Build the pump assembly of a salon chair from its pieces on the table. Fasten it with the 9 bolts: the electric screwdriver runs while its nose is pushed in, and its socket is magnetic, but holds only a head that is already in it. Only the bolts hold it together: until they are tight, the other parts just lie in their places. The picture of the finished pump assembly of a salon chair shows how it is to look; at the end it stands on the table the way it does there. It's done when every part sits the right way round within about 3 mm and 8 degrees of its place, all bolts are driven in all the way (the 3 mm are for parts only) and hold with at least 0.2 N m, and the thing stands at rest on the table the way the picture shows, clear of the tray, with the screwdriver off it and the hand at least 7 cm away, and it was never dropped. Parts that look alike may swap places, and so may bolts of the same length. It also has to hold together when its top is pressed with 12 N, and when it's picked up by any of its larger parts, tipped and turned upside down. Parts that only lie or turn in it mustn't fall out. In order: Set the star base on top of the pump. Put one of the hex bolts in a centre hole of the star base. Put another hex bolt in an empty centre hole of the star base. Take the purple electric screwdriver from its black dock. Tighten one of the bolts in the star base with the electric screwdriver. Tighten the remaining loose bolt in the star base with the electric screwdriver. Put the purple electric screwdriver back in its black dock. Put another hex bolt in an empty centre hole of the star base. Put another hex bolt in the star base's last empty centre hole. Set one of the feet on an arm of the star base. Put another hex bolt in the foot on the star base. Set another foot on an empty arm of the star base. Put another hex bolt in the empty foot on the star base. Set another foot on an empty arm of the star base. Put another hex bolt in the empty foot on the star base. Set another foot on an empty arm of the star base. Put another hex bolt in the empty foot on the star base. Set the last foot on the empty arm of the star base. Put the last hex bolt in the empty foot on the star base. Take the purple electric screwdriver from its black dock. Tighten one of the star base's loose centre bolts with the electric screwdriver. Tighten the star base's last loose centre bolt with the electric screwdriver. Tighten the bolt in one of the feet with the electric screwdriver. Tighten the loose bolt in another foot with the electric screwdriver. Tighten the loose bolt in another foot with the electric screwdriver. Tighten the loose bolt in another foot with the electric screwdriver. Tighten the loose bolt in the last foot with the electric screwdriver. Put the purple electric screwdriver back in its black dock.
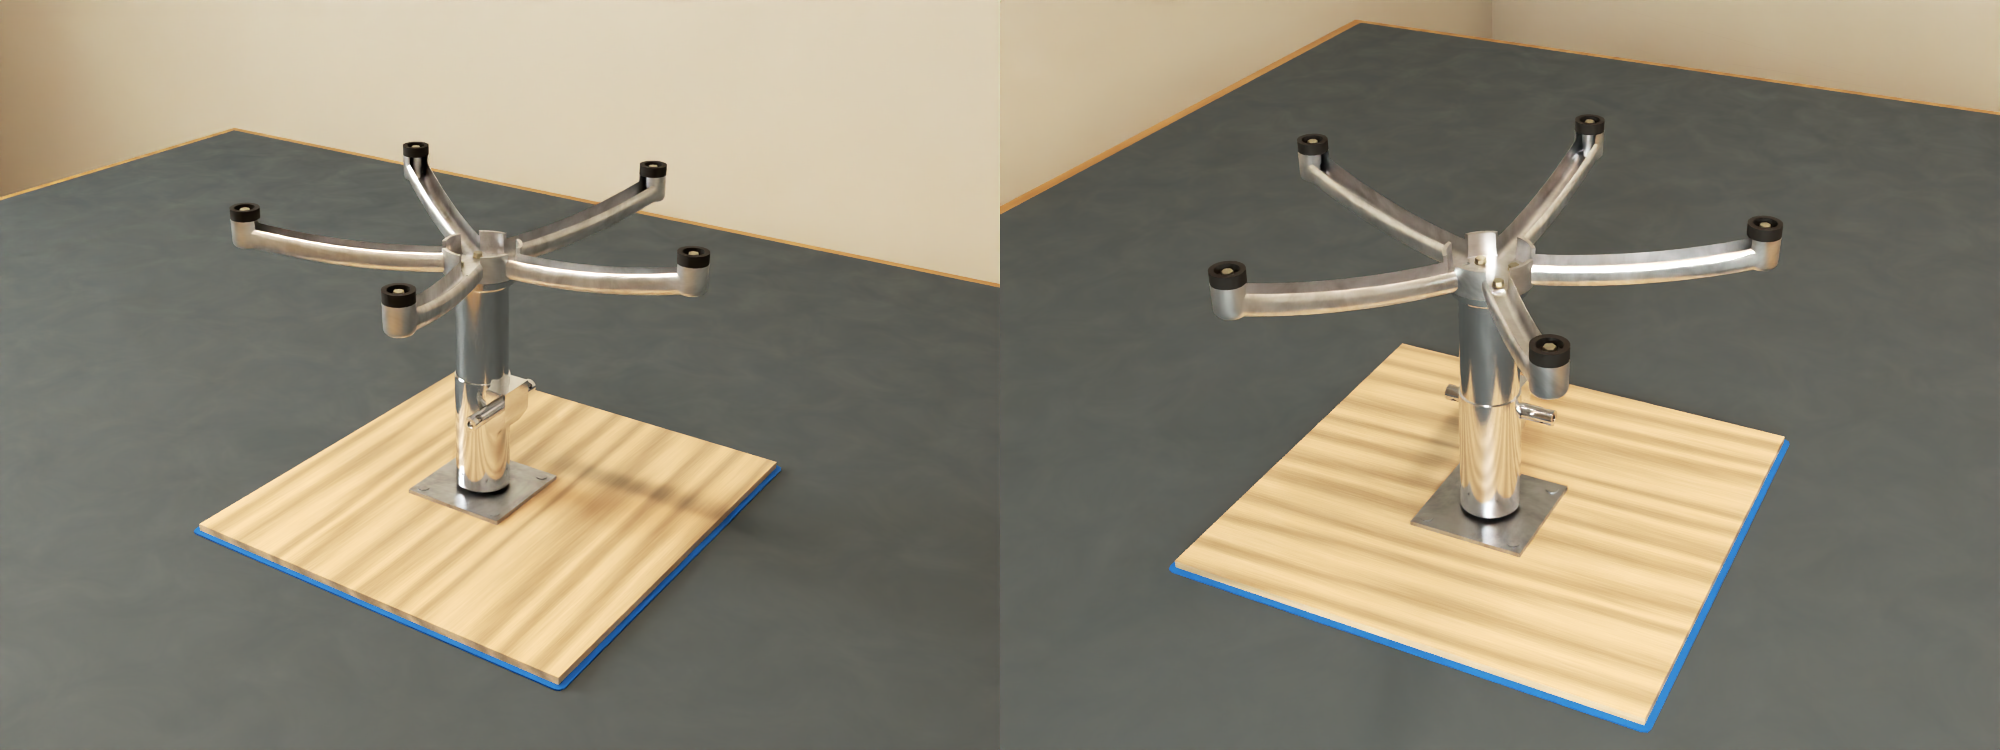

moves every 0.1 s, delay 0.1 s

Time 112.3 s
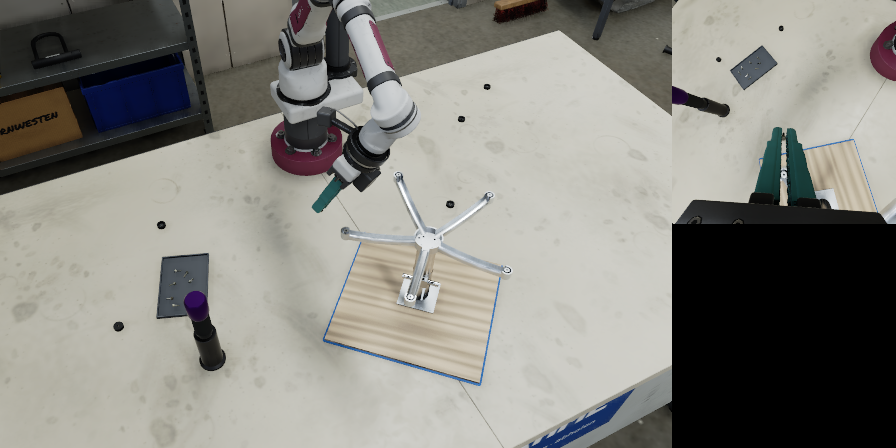C549 R495696429457590509558519579005

R551493489490512483500
R552497489490512483500
R552503489490512482500
R551508489490512482500
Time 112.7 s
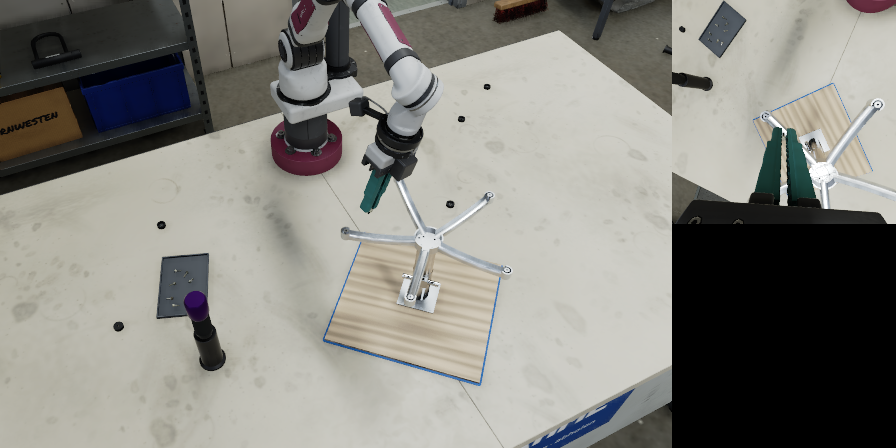C549 R516693425480598501575514565005

R548511490491512483500
R542514491492510486500
R531518493494507489500
R519520495496505492500
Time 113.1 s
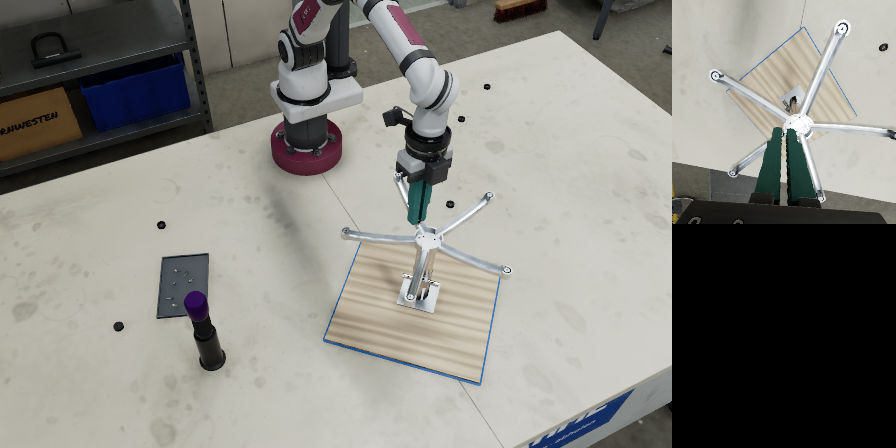C549 R536697421501600490586504550005

R510519498
R504516500
R501511500499500500500
R500507500
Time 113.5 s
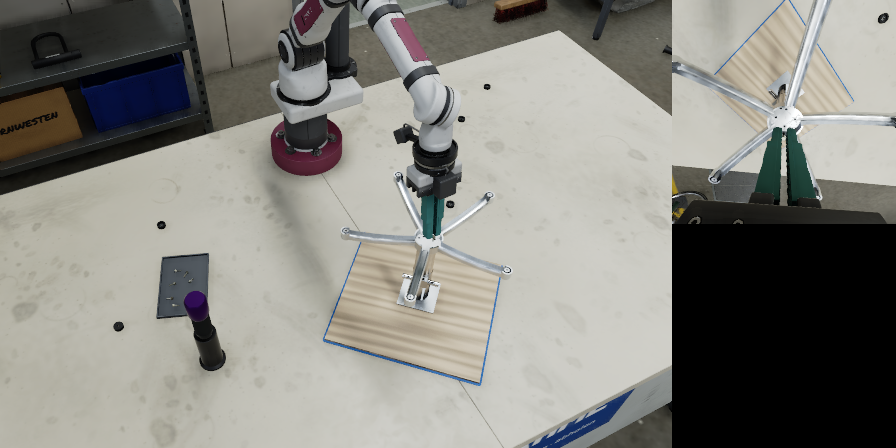C549 R541705420507599487589500547005

hold
hold
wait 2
R500501500
hold
